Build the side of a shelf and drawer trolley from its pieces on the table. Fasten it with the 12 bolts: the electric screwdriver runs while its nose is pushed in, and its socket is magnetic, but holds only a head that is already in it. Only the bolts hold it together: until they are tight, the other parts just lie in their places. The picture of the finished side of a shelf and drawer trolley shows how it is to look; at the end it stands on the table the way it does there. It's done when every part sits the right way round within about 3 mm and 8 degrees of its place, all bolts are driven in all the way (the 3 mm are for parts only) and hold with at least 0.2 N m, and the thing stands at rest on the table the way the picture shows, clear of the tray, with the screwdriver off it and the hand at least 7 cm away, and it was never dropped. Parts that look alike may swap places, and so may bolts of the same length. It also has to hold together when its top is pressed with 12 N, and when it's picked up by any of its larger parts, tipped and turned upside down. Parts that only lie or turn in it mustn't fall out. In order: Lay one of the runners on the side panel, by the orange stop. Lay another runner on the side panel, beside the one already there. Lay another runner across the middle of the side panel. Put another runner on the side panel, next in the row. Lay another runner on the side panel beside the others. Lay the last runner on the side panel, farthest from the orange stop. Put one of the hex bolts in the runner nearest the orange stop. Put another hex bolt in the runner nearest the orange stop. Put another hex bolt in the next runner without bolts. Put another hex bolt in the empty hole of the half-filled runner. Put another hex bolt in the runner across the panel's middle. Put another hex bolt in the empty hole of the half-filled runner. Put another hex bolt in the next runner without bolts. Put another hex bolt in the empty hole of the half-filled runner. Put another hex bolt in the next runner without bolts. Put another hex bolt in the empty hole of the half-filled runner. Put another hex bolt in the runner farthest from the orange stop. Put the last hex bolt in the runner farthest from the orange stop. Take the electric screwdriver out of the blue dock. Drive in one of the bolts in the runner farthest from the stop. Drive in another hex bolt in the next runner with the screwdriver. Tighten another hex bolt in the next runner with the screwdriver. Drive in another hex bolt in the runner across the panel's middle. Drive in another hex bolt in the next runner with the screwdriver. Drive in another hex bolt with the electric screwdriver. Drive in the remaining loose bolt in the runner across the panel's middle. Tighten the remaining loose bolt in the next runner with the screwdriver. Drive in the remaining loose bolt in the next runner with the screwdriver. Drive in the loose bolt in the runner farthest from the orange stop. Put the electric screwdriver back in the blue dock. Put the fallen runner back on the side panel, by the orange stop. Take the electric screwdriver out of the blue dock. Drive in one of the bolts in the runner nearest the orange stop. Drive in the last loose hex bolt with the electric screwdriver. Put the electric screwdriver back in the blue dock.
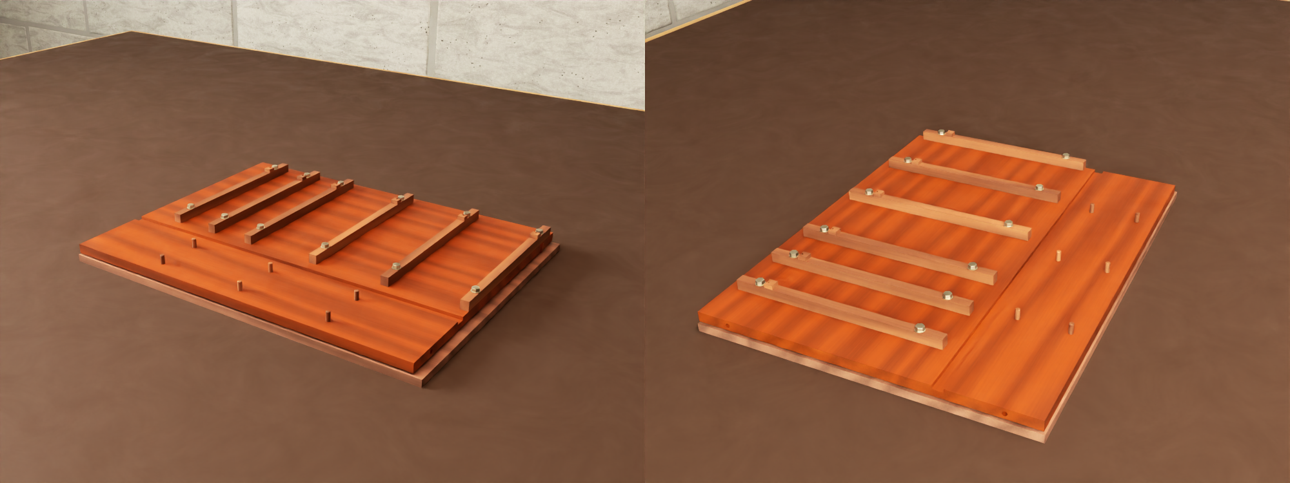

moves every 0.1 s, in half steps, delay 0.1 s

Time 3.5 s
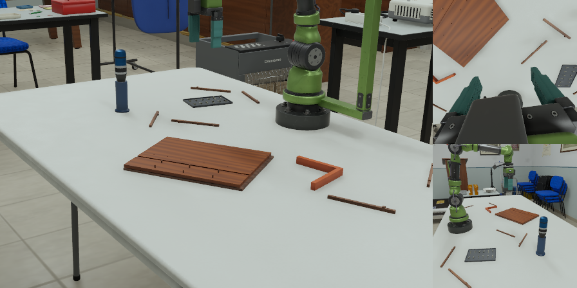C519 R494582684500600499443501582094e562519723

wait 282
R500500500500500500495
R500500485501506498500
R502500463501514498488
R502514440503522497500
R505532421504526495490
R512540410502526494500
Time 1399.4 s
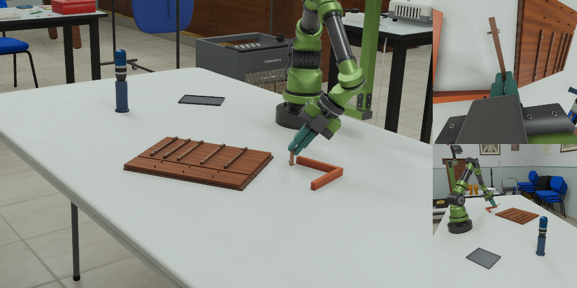C519 R551637624441580508421440511006e567538676

R521500491504486532500e535524477
R521500491502484532500e527526476
R521502491500484531500e527528476
R521504491500486531500e531532477
R519506493499488527500e529532479
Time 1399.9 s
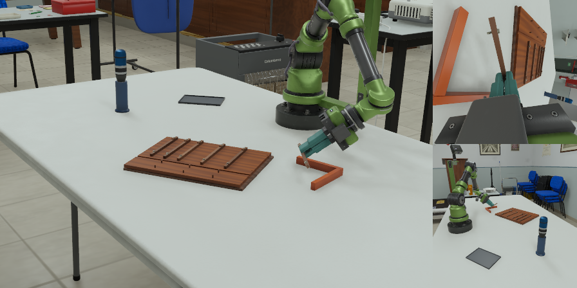C519 R557637621417556498444417499006e579547668

R514510494499490520500
R509510496501492513500e514520487
R504504499500496506500
hold
R500500500
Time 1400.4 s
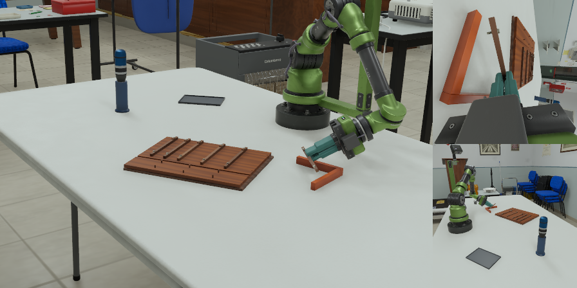C519 R559639620412547493453412497006e583551665

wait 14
R500502500
R500512500e492512492
R501524498500502500500e484522483
R501526498
R500520500e489516489
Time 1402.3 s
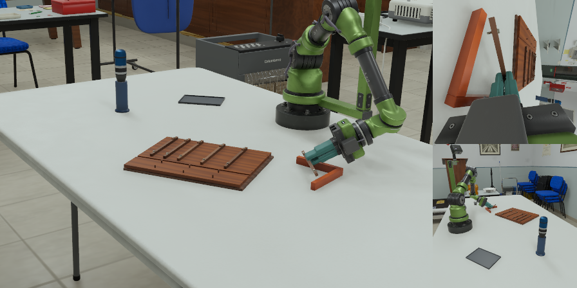C519 R559643620412547494453412497006e581555663

hold
hold
R500500500
hold
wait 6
R500500500501500498514
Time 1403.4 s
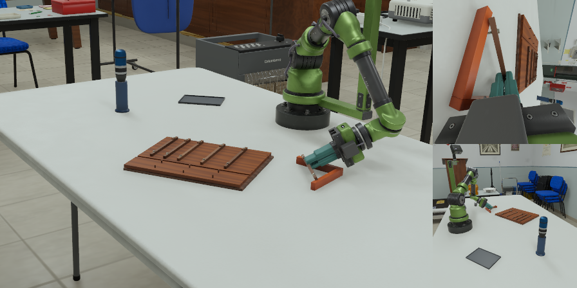C519 R559644620412547493453412497006e580556662

R500500500501500498509
hold
hold
hold
hold
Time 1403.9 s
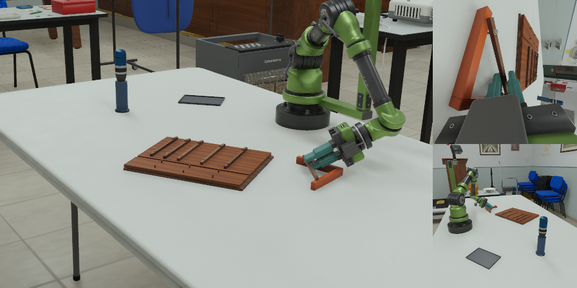C519 R559644620412548493452412497015e579556662

hold
hold
R500502500501500496500
R500502500502500486500e464492503
R501500498503500476505
R501500496502500469500e441478513
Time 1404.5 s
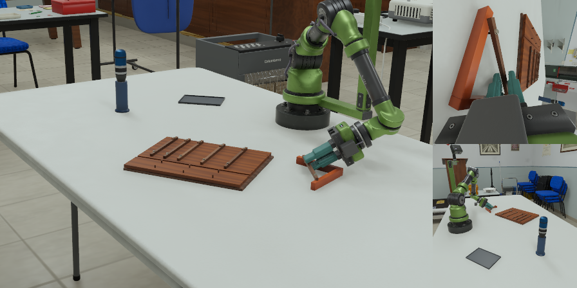C519 R559644620415552494448415496015e576555662

R502502494503500468500
R502500494503500466500
R502500494501500465500
R502500494501500465500
R502502494504500464500
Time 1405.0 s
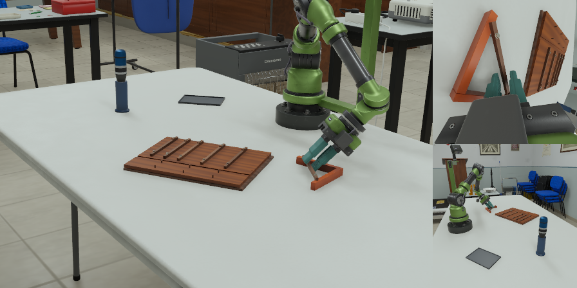C519 R560645619437578495423437494020e558548668

R502502494504500464500
R502502494503500466503
R500502494501500465500
R502502494501500465500e440508521
R501502496503500466500
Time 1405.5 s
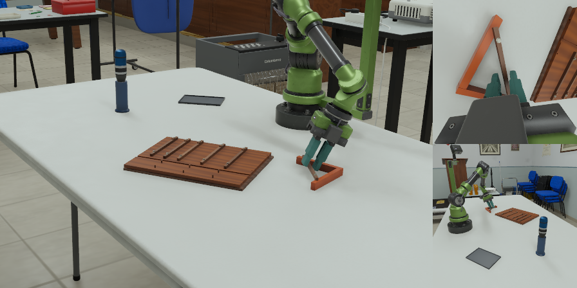C519 R560645617463593497407463493020e547547673

R501500496503500466497
R502500494503500466500
R502500494502500469500
R499500496500500477507
R499502498500500485500
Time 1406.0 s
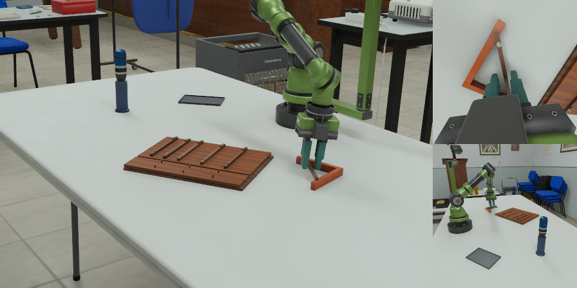C519 R561645616494600500400494492020e532551677

hold
R500500500501500498500
R500500500
hold
hold
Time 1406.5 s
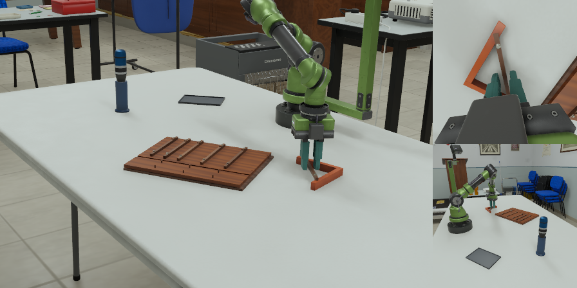C519 R561645616501600500400501492020e530553678

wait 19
R500500500500500500480
hold
hold
hold
hold
hold
hold
hold
hold
hold
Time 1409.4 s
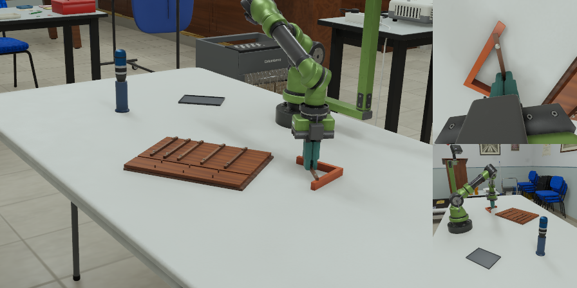C519 R561645616501600500400501492005e530553678

hold
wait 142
R500498500
R500492500
R500486500
R500480500
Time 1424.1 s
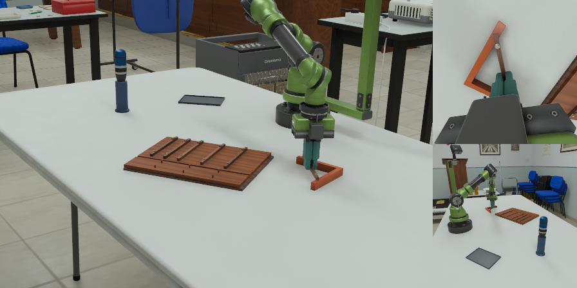C519 R561644616501600500400501492005e530552678

R496476499
R481476503500508500500
R464476509500516500500
R445484518500524500500
R429494524500528500500e471492538
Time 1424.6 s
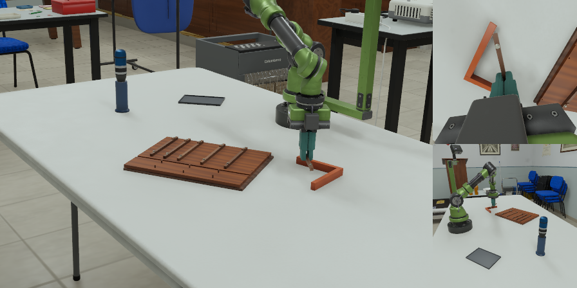C519 R555638617501600500400501501005e528548684

R426500529502530501500
R429500532502532501500
R431498533500530500500
R435498534500528500500
R448504529500522500500
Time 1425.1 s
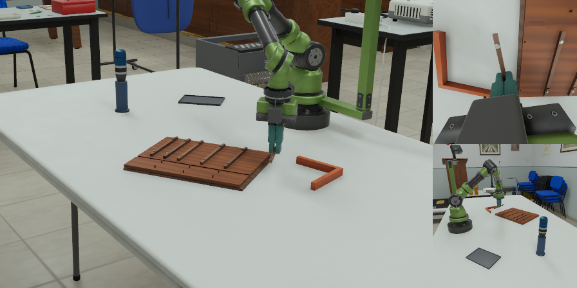C519 R538637624501600500404501526005e523546693

R463508523500516500500
R480506513500510500500
hold
hold
hold
